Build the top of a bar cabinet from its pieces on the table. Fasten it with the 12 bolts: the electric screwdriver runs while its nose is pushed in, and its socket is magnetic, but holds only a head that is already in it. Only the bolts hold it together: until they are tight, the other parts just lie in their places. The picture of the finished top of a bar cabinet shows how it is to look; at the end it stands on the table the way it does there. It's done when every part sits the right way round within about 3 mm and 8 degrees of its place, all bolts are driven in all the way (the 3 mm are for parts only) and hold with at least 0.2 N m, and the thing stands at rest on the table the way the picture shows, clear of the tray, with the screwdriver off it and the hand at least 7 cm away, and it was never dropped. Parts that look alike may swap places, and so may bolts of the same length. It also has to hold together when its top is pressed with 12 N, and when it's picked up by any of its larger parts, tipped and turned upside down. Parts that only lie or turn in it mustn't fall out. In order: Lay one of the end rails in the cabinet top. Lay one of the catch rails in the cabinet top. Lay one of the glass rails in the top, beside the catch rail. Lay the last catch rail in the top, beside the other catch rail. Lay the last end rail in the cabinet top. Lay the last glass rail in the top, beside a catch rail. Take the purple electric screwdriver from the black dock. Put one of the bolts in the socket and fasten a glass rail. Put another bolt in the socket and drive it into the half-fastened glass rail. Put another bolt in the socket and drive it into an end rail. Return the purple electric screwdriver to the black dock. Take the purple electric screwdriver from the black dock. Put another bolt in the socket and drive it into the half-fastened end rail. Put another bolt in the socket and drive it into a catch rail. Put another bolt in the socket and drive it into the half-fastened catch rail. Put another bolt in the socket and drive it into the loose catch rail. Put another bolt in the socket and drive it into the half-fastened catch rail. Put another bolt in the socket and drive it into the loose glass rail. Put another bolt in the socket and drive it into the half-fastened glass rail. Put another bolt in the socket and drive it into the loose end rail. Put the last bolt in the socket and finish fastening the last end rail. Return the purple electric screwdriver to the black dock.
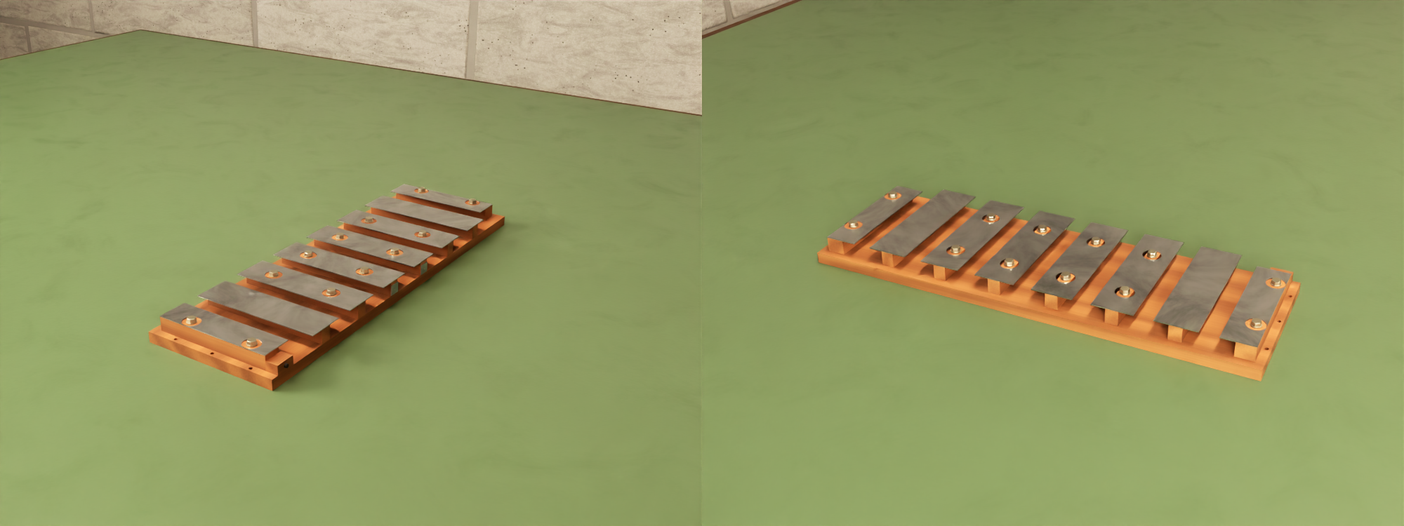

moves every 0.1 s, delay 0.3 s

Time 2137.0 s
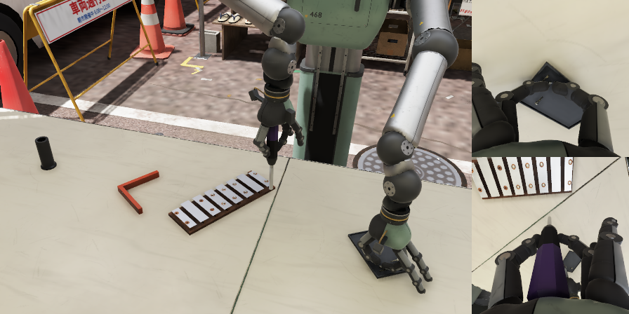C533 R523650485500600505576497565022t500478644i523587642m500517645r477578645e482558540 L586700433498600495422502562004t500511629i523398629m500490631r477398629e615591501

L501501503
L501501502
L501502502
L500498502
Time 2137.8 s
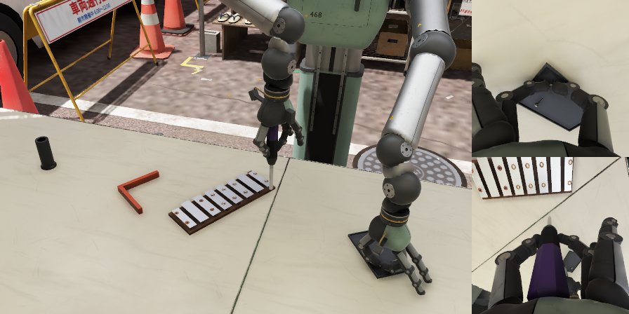C533 R523650485500600505576497565022t500478644i523587642m500517645r477578645e483558540 L586701433498600494422502562003t500511629i523398629m500491630r477398629e614592501

hold
hold
hold
hold
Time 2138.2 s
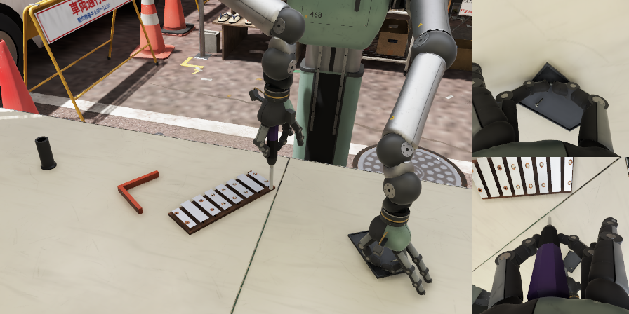C533 R523650485500600505576497565022t500478644i523587642m500517645r477578645e483558540 L586701433498600494422502562003t500511629i523398629m500491630r477398629e615592501

hold
Lm500499501
hold
L501499504
L500499506m500498501
L499499507
L499499508
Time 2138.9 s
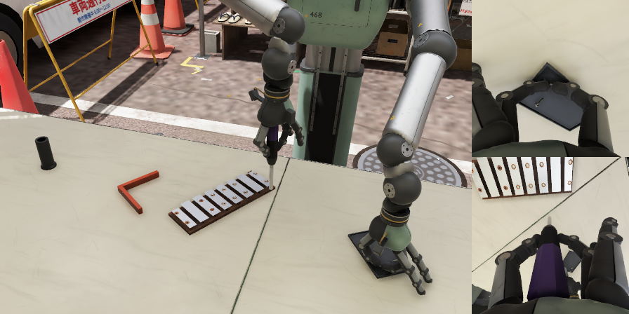C533 R523650485500600505576497565022t500478644i523587642m500517645r477578645e482558540 L586701433498600494422502562003t500511629i523398629m500491631r477398629e615591501

L500499510
L500499511m500501499
L500499512
L498498512
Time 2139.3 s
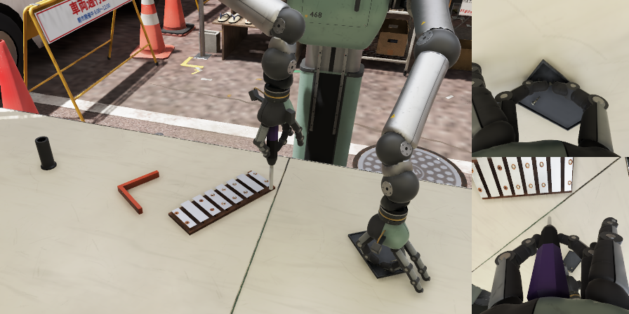C533 R523650485500600505576497565022t500478644i523587642m500517645r477578645e482558540 L586701435498600494422502562005t500511629i523398629m500489631r477398629e617590501

L498497512
L499496510
L499495509t500501500m500499500
L501489508
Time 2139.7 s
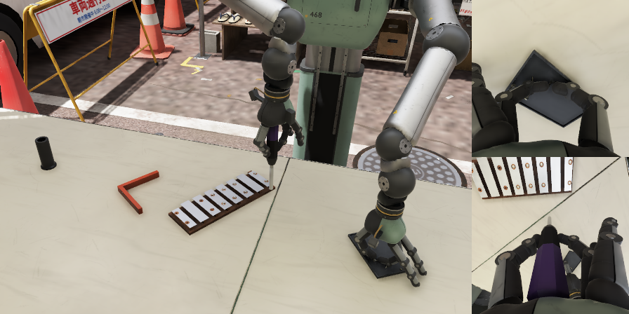C533 R523650485500600505576497565022t500478644i523587642m500517645r477578645e482558540 L585701440498600494422502562004t500511629i523398629m500490631r477398629e620587499

L502484507
L504481506
L505481505
L504485505
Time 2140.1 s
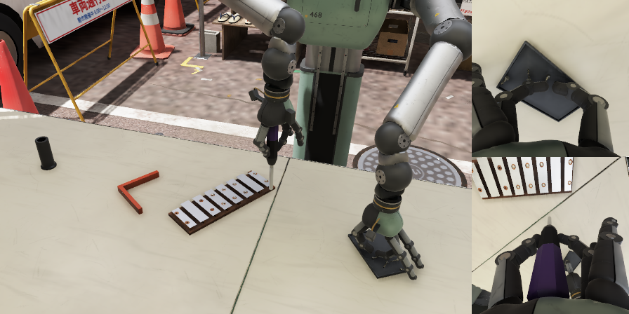C533 R523650485500600505576497565022t500478644i523587642m500517645r477578645e482558540 L585698443498600494422502562005t500512629i523398629m500489630r477398629e625581498

L503490504
L502494503
hold
hold
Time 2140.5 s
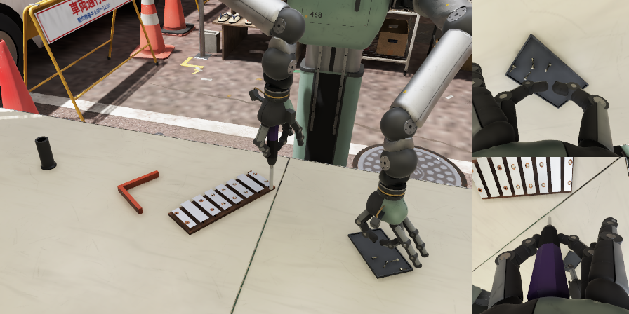C533 R523650485500600505576497565022t500478644i523587642m500517645r477578645e482558540 L587691445498600494422502562006t500512629i523398629m500489631r477398629e629576498

hold
hold
hold
hold
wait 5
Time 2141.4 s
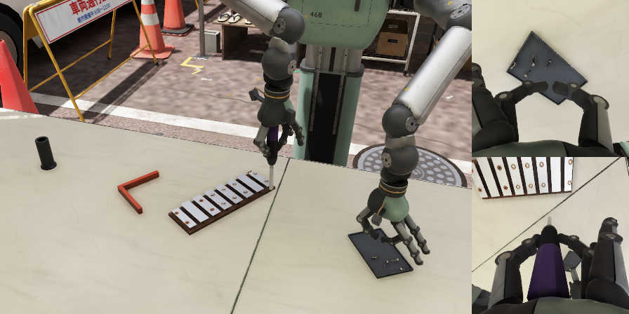C533 R523650485500600505576497565022t500478644i523587642m500517645r477578645e483558540 L587691445498600494422502562006t500512629i523398629m500489631r477398629e630576498

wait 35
Rt500524489
hold
hold
hold
hold
hold
hold
hold
hold
hold
hold
hold
hold
hold
hold
hold
hold
hold
L500499501500498500500
L500499501500493501500
L501500501500485501500
L501500500501473502500
L500500500501463502500
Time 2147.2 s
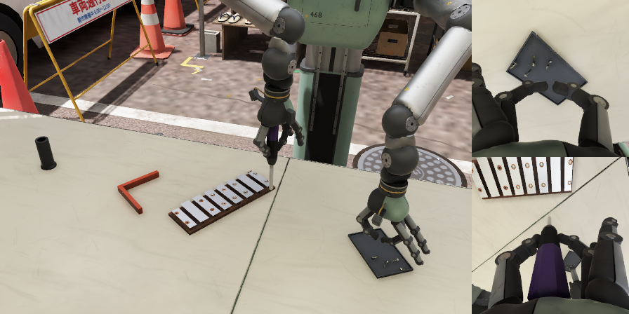C533 R523650485500600505576497565022t500478644i523587642m500517645r477578645e483558540 L587691445498600494419501559006t500512629i523398629m500489631r477398629e630576498

L500500500501454503500
L499501500501449503500
L500501500502448503500
L499501500502446503500
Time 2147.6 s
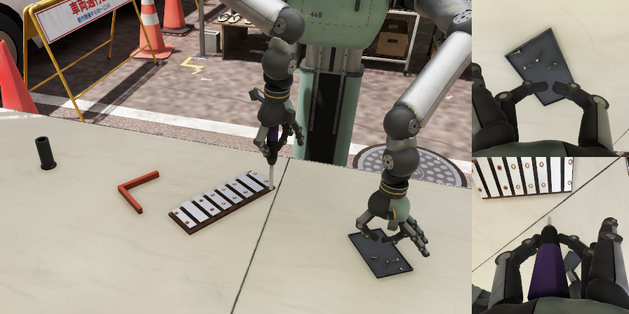C533 R523650485500600505576497565022t500478644i523587642m500517645r477578645e482558540 L587691445497600494400498508006t500512629i523398629m500489631r477398629e632581498

L499501500502447503500
L499502500502446503500
L500502500502447502500
L500502501502447502500
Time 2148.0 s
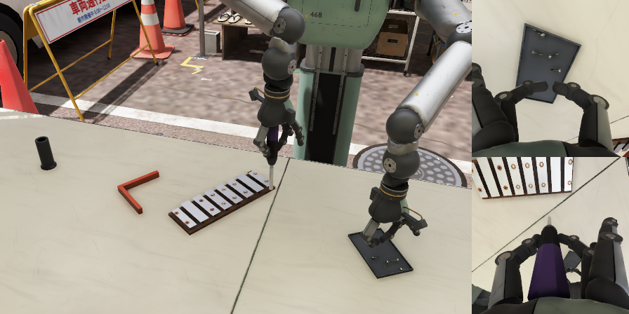C533 R523650485500600505576497565022t500478644i523587642m500517645r477578645e482558540 L586692444497600495419495441006t500512629i523398629m500489631r477398629e633586498

L500501501501447503500
L501501500501447503500
L500501500502447502500
L500501500503447502500
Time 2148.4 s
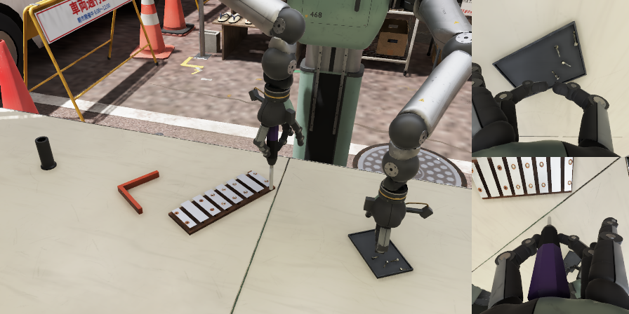C533 R523650485500600505576497565022t500478644i523587642m500517645r477578645e482558540 L586693443497600495497495400006t500512629i523398629m500489631r477398629e633593499

L500501501502447503500
L501501501502447503500
L501500501502447502500
L500501501503447502500
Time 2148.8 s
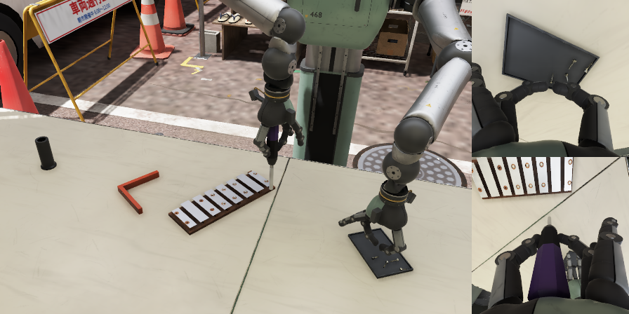C533 R523650485500600505576497565022t500478644i523587642m500517645r477578645e483558540 L586694443496600496571500430006t500512629i523398629m500489631r477398629e632599501

L500501501503447503500
L499501501502447502500
L500501501502447502500
L500501501503446502500
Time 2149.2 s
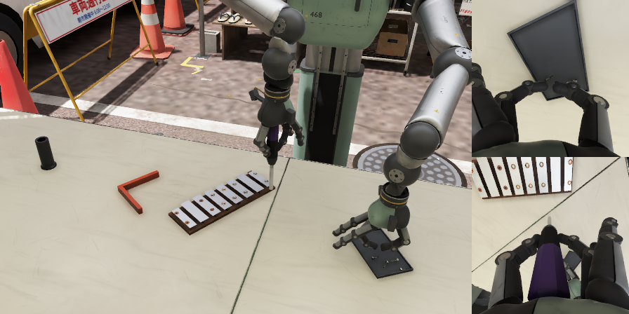C533 R523650485500600505576497565022t500478644i523587642m500517645r477578645e482558540 L586695442496600497600504494006t500512629i523398629m500489631r477398629e630602502

L501501501503447502500
L500502502502448502500
L500501501502447502500
L500501500503447502500
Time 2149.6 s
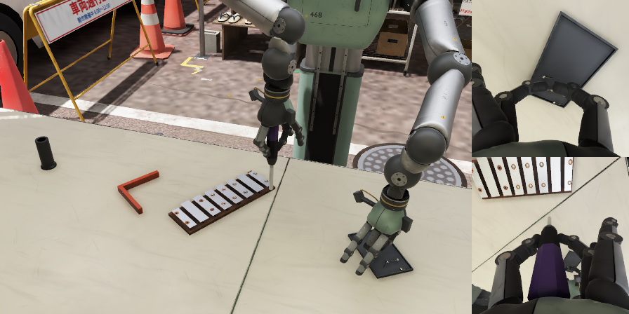C533 R523650485500600505576497565022t500478644i523587642m500517645r477578645e482558540 L586696442495600498565505576006t500512629i523398629m500489631r477398629e628606503

L500502500503450502500
L500503501502455501500
L500504502501465501500
L501504502501477501500
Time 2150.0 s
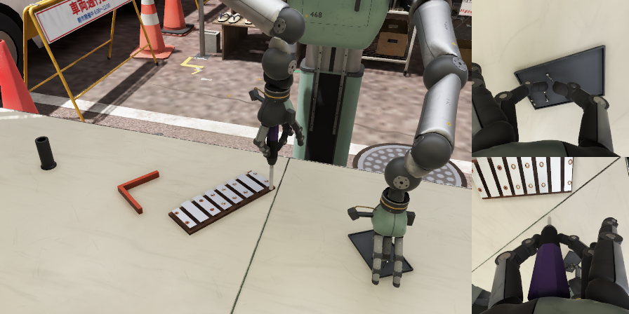C533 R523650485500600505576497565022t500478644i523587642m500517645r477578645e482558540 L586697441494600498501502600006t500512629i523398629m500489631r477398629e627607504

L501503501500487501500
L500503502500495500500
L500503503
L499503503
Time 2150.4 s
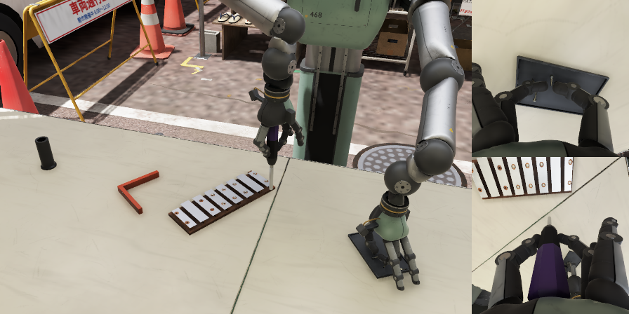C533 R523650485500600505576497565022t500478644i523587642m500517645r477578645e483558540 L586700441494600497455500589006t500512629i523398629m500489631r477398629e626610505

L499502503
L500501503t500497500m500502500
Lt500495500m500505500
hold
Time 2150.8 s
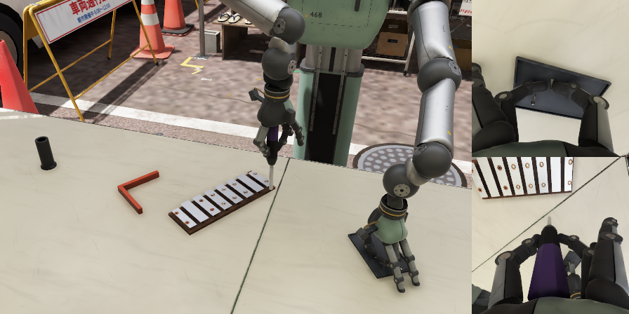C533 R523650485500600505576497565022t500478644i523587642m500517645r477578645e483558540 L586702441494600498454499589005t500512629i523398629m500489630r477398629e624610505

L501500502t500496501m500504501
Lt500501500m500501500
L501499503t500499499i500502502m500503498r500502502
L501498503t500499498i500504504m500504497r500504504
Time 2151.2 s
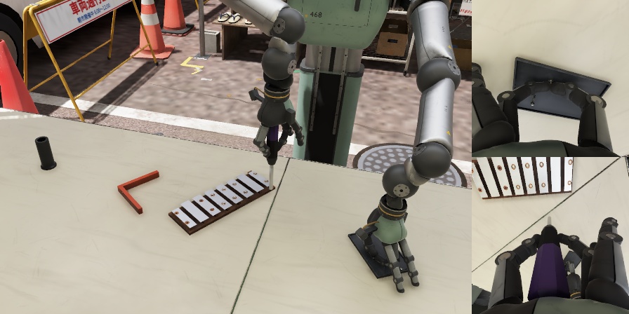C533 R523650485500600505576497565022t500478644i523587642m500517645r477578645e483558540 L586702441494600498454500589000t500508629i523398629m500493630r477398629e624610505

L501496503t500498499i500506505m500504498r500505504
L501493503t500497499i500506505m500505498r500506505
L500488503t500497498i500506505m500506497r500506505
L500485503t500496498i500507505r500506505
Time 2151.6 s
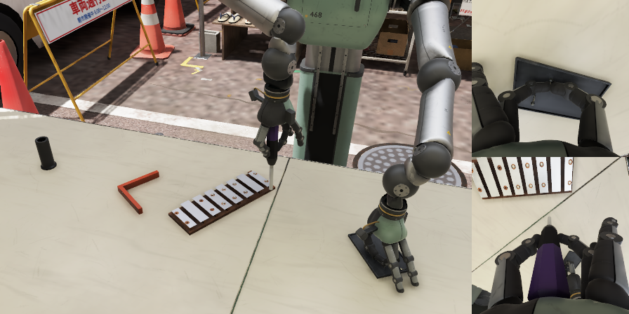C533 R523651485500600505576497565022t500478644i523587642m500517645r477578645e483558540 L586701441494600498454500589000t500508628i523401632m500494630r477401632e624610505

L501485503i500507505m500507496r500507505
L501488503r500506504e501492497
L501492502i500506504r500505503
Lr500505503
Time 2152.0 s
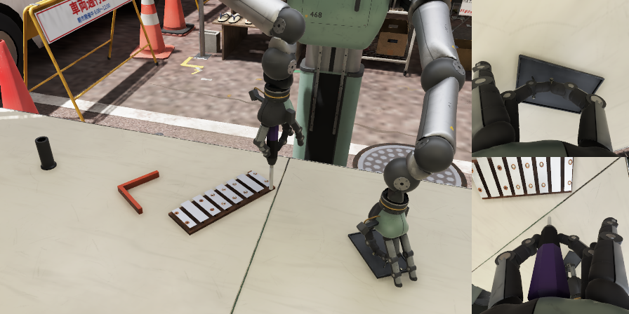C533 R523650485500600505576497565022t500478644i523587642m500517645r477578645e482558540 L586697441494600497454500589000t500508628i523408638m500494630r477407637e626609505

L500499503r500505503
Lr500505503
Lt500497498m500505497
Lt500498499i500498498m500504498r500500499
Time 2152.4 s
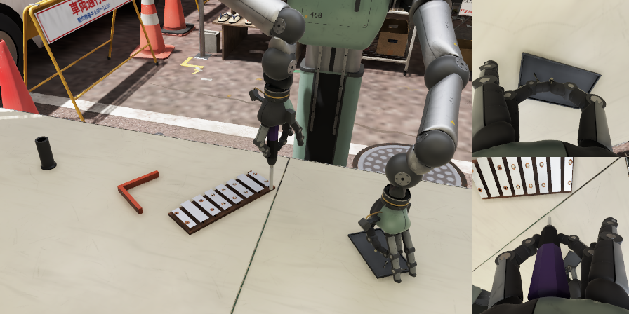C533 R523650485500600505576497565022t500478644i523587642m500517645r477578645e482558540 L586695441494600498454500589000t500508628i523414642m500494630r477414642e628608504

Li500496497r500497498
Lt500497499i500497498r500497498
Li500500499r500497498
Li500501500
Lm500505497r500498499
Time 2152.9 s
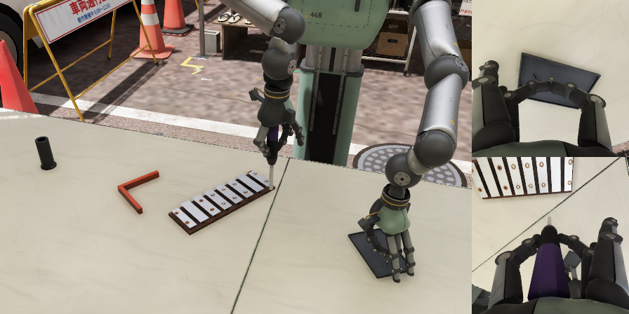C533 R523650485500600505576497565022t500478644i523587642m500517645r477578645e482558540 L586695441494600498454500589000t500508628i523413640m500495630r477415642e628608504

Li500499500
hold
hold
hold
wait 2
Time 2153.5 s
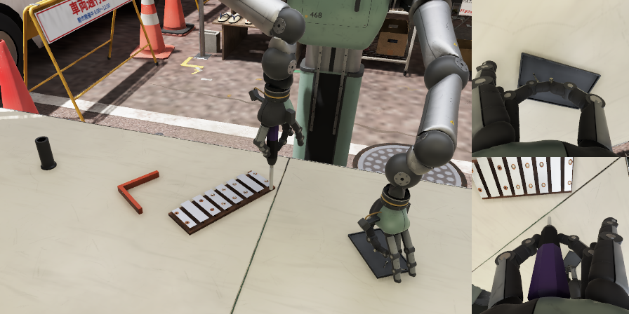C533 R523650485500600505576497565022t500478644i523587642m500517645r477578645e482558540 L586695441494600498454500589000t500507629i523412640m500495630r477412640e628608504

hold
hold
hold
hold
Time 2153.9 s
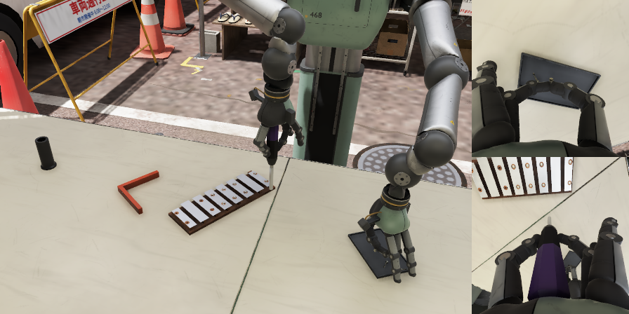C533 R523650485500600505576497565022t500478644i523587642m500517645r477578645e482558540 L586695441494600498454500589000t500507629i523412640m500495630r477412640e628608504

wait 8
Li500501500r500501500
Rm500467483
Lr500501501
Rm500467482 Li500501500
Lr500501501
hold
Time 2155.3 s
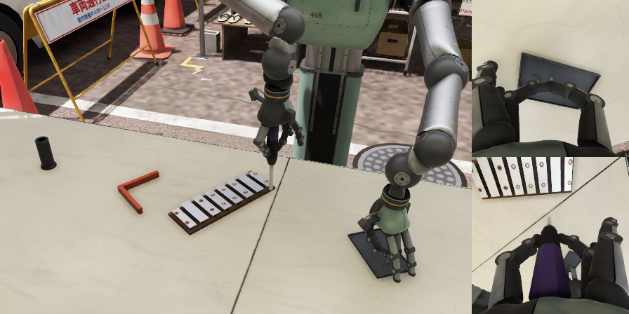C533 R523650485500600505576497565022t500478644i523587642m500518645r477578645e482558540 L586695441494600498454500589000t500507629i523414641m500495630r477413640e628608504

hold
Li500500501
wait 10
Rm500466481
hold
R501498501500501500500 L500497503500500501500
R503496500500503500500 L498494504500500503500
R506494499500507500500e509494497 L495489507500502506500
R511490498500511501500e514489496 L489482513499505514500
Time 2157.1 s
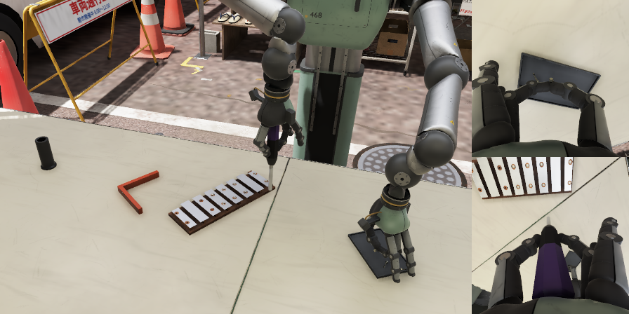C533 R523650485500600505576497565022t500479644i523587642m500518645r477578645e482558540 L586695441494600498454500589000t500507629i523415642m500495630r477414641e628608504

R515487496499515501500t500523490e518487495 L482478519498507523500
R517485493499520501500e522486495 L476482526497509532500e552529519
R518485492500521501500e525486494 L469488532496511538500
R519488491500518501500e527489494 L465493534494511542500
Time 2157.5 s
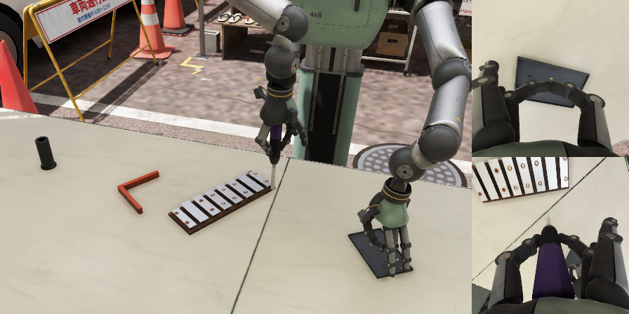C533 R526648483500600505584497555022t500479644i523587642m500518645r477578645e487554539 L581689445479598497459494591000t500507629i523415642m500495630r477414641e642614507

R521492490499514500500e528494493 L462495534492511545500
R521496491500509500500 L463496533490509545500
R521500491500504500500 L466497531489506543500
R520503491 L469500528490504540500
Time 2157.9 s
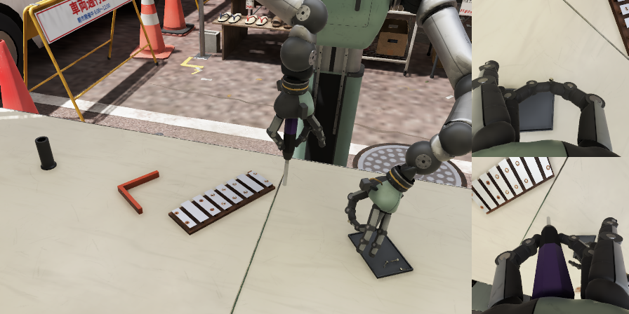C533 R533643480500600505595499531022t500479644i523587642m500518645r477578645e495549537 L568684456435576497477485596000t500507629i523415642m500495630r477414641e657626518

R517504493 L474502523491502533500
R512504496 L480504518493501523500
R507504499499500500500 L486505513496500514500
R503503500 L493502506498500507500
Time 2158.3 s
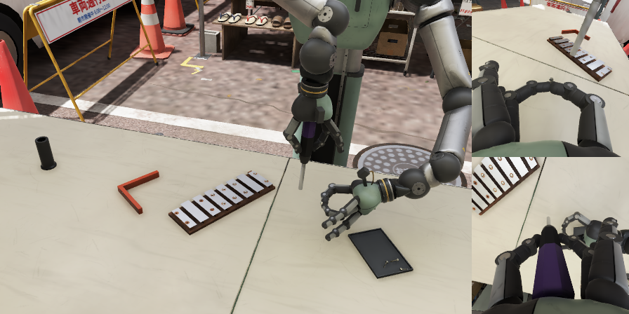C533 R544644475500600505597499523022t500479644i523587642m500518645r477578645e508551534 L551682470402518498497494600000t500507629i523415642m500495630r477414641e655645535

R501502502
hold
L500499502
hold
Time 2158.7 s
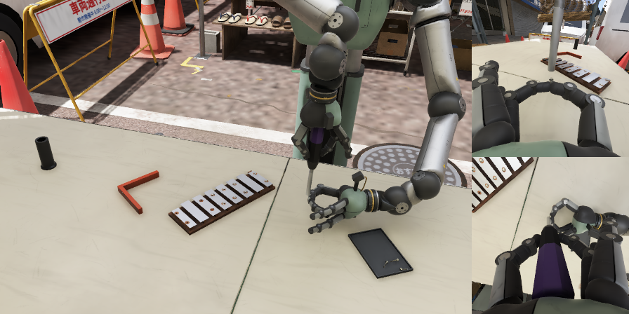C533 R547646473500600504597499523022t500479644i523587642m500518645r477578645e510553533 L546684473400499498498499600000t500507629i523415642m500495630r477414641e650646536

hold
hold
hold
hold
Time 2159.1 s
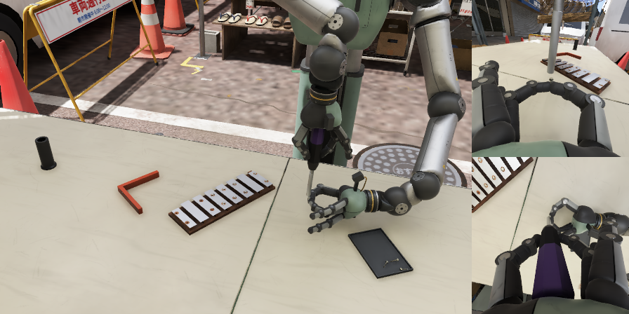C533 R547646474500600504597499523022t500479644i523587642m500518645r477578645e510553533 L547684474400499498498499600000t500507629i523415642m500495630r477414641e650646536

hold
hold
hold
hold
hold
hold
hold
hold
hold
hold
hold
hold
hold
hold
hold
hold
Rm500465480
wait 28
R500499501500501500500
R500499501501501500500
R500500502501501500500
R500500502501502500500
R499501502
R499501502501501500500
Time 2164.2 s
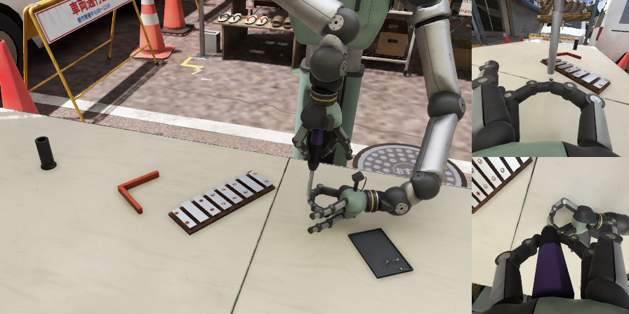C533 R547646473500600505598499522022t500479644i523587642m500518645r477578645e511554533 L547684474400499498498499600000t500507629i523415642m500495630r477414641e650646536

hold
hold
hold
hold
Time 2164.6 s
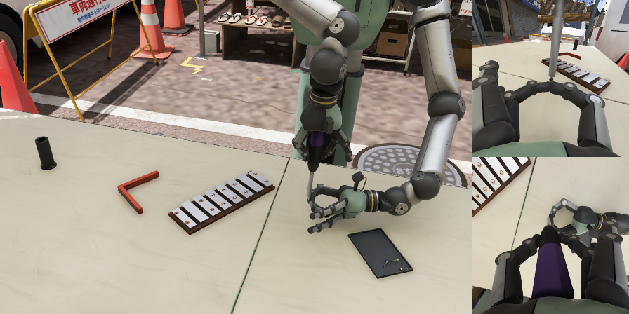C533 R547648473500600507598499520022t500479644i523587642m500518645r477578645e512555532 L546684474400499498498499600000t500507629i523415642m500495630r477414641e650646536

hold
hold
hold
hold
hold
hold
Rt500522491
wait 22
Rm500465479
hold
hold
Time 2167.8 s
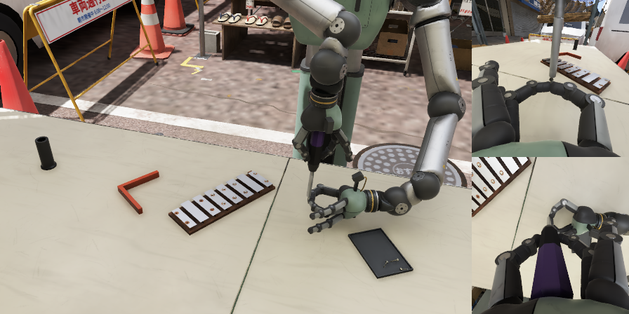C533 R547647474500600507598499520022t500478644i523587642m500518645r477578645e512555532 L547684474400499498498499600000t500507629i523415642m500495630r477414641e650646536

Rt500523490m500466480
hold
hold
hold
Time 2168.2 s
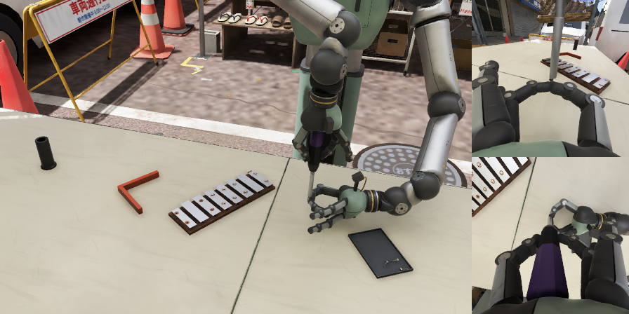C533 R547647473500600507598499520022t500478644i523587642m500517645r477578645e512555532 L547684474400499498498499600000t500507629i523415642m500495630r477414641e650646536

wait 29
R499499501500501500500
R498499501500502500500
R498500501500502500500
R499501502
R500501503
hold
hold
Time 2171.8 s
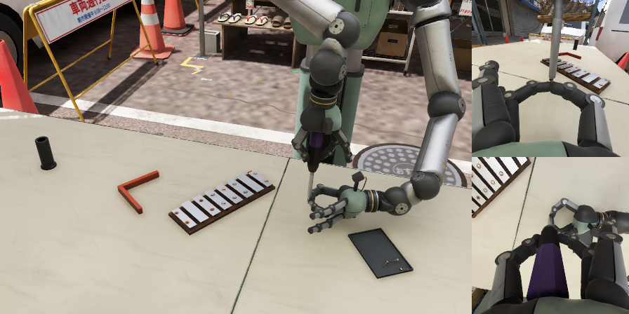C533 R547648473500600507598499518022t500478644i523587642m500517645r477578645e512556532 L547684474400499498498499600000t500507629i523415642m500495630r477414641e650646536

hold
hold
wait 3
Rm500466481
hold
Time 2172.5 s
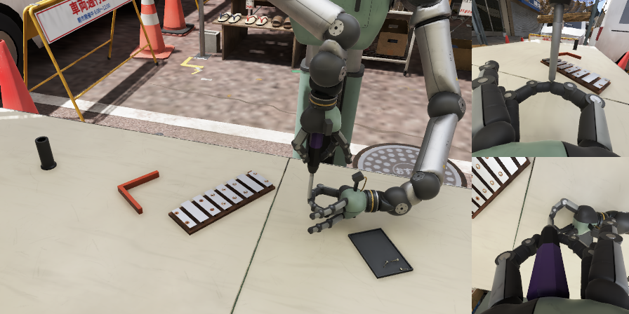C533 R547649473500600507598499518022t500478644i523587642m500517645r477578645e512556532 L547684474400499498498499600000t500507629i523415642m500495630r477414641e650646536

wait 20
R499499501
R499500501
hold
hold
R499497502
R500496502
hold
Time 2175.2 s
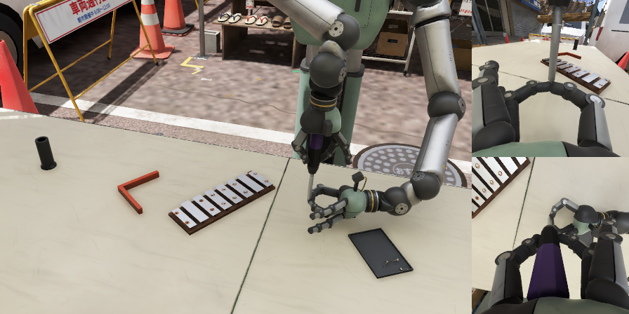C533 R547649473500600507598499518022t500478644i523587642m500517645r477578645e512556532 L547684474400499498498499600000t500507629i523415642m500495630r477414641e650646536

hold
hold
hold
Lt500497498m500505497r500501500
Li500501501m500506496r500502501
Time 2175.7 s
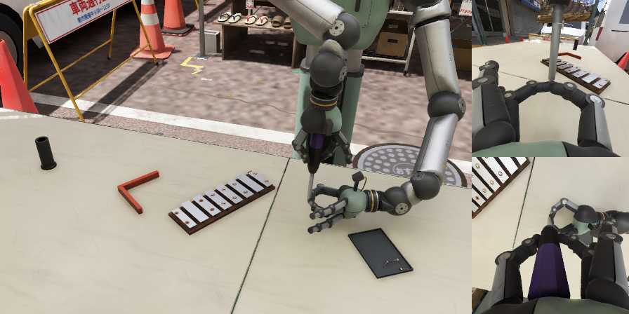C533 R547648473500600507598499518022t500478644i523587642m500517645r477578645e513556532 L547684474400499498498499600000t500507629i523415642m500495630r477416642e650646536

Li500503501r500504502
Li500502501r500505502
Li500502501
Li500503501r500504502
R499497501
R499496501 Li500503501
R499494501 Li500503501
R499493502
R499493502
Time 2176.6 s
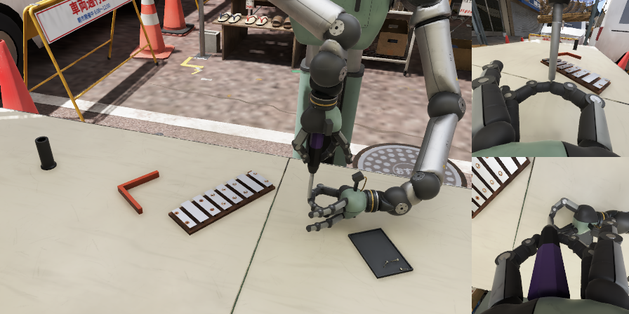C533 R547648473500600507598499518022t500478644i523587642m500517645r477578645e513556532 L547684474400499498498499600000t500507628i523420644m500495630r477422645e650646536

R499494502
hold
L499498501
hold
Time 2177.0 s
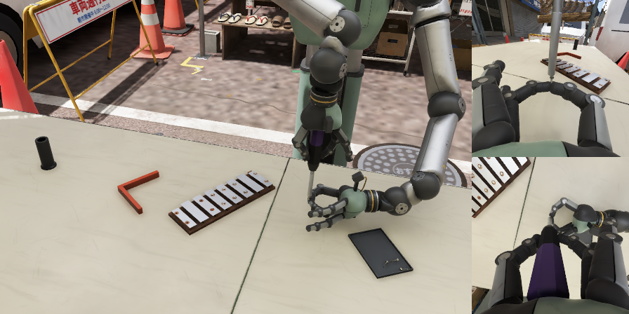C533 R547646473500600507598499518022t500478644i523587642m500517645r477578645e513555532 L547684474400499498498499600000t500507629i523422645m500495630r477422645e650646536

hold
hold
Rt500524490
hold
R499498502
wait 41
Lt500497499
hold
hold
hold
hold
hold
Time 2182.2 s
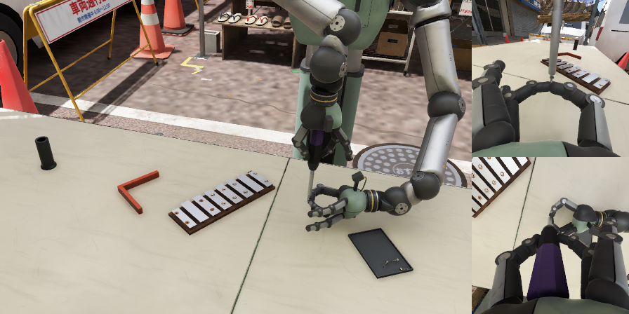C533 R547646473500600507598499518022t500478644i523587642m500517645r477578645e513554532 L546684474400499498498499600000t500507629i523422645m500495631r477422645e650646536

hold
hold
hold
hold
hold
hold
hold
hold
hold
hold
hold
hold
hold
hold
hold
hold
hold
hold
hold
Lm500507495
hold
hold
hold
hold
hold
Rm500467482
hold
hold
hold
hold
hold
hold
hold
hold
hold
hold
hold
hold
hold
hold
hold
hold
hold
hold
hold
hold
hold
hold
hold
hold
hold
hold
hold
hold
hold
hold
hold
Rt500524489
hold
hold
hold
hold
hold
hold
hold
hold
hold
hold
hold
hold
hold
Lt500498499
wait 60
R500498502499500501500
R501497503
R501497504499500501500
R500498504498500501500
R500498503499500501500
R500498502500500501500
